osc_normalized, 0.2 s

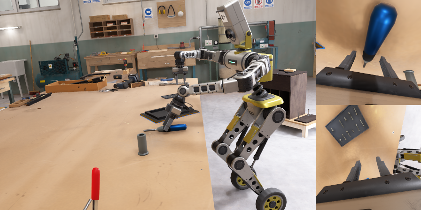R 352 -354 123, 1 0 -100, -99 14 -1, 45. L 635 275 33, 52 -8 -85, 17 99 0, 70. Base. Camera 937 1622 521, -19 -95 -26, -97 22 -8

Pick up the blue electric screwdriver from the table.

[0.000, 0.000, 0.000, 0.000, 0.000, 0.000, 0.19, 0.002, 0.001, -0.054, 0.000, 0.000, 0.000, -0.27, 0.000, 0.000, 0.000]
